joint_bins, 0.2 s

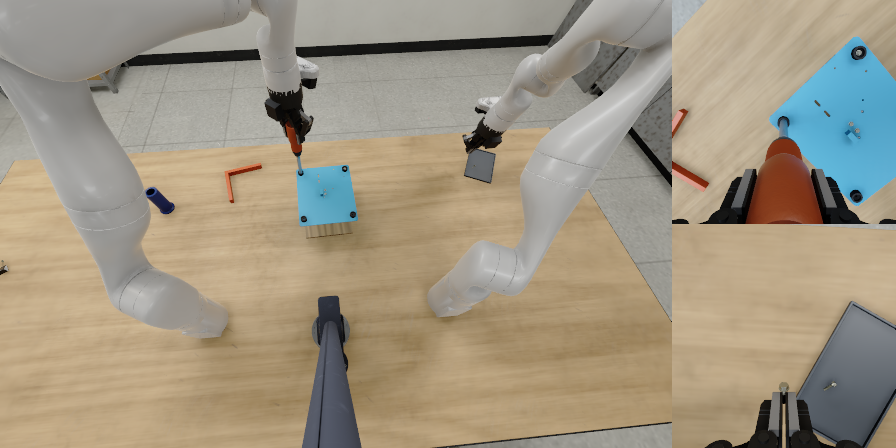R joints -25 33 2 103 -13 33 40, 532 -520 107, 22 1 -97, 5 -100 0, 2. L joints 27 25 -11 79 5 75 4, 464 59 284, 2 -1 -100, -67 -74 0, 37. Camera -96 -5 807, 47 -4 -88, -8 -100 0

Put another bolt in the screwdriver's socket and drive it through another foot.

112 117 103 148 119 109 156 1 128 128 128 127 128 129 128 1
